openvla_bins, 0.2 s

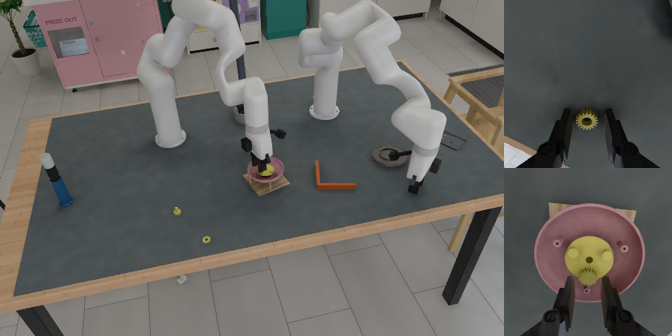R 25 -19 1522, 5 75 66, 54 54 -65, 30. L 559 53 1497, 6 75 66, 58 -56 59, 38. Camera 1082, -6 -75 -66

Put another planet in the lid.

122 121 111 127 126 125 110 128 129 129 128 128 128 107
